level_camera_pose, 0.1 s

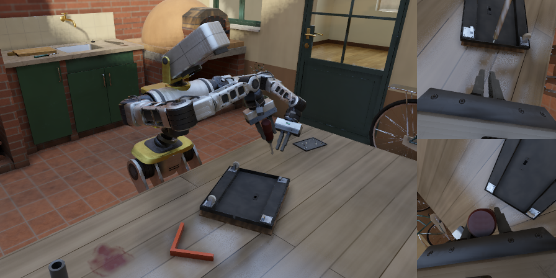R 230 513 1134, 42 91 2, -88 41 -26, 35. L 314 643 1269, -38 78 -50, -84 -6 54, 11. Base. Camera 748, 0 43 90, 100 -1 0
R558628533542591502412541474035 L578661567462578450416494554011 B500500500

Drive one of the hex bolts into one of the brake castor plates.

R562630532543590502425537445025 L586663578467584456411489545021
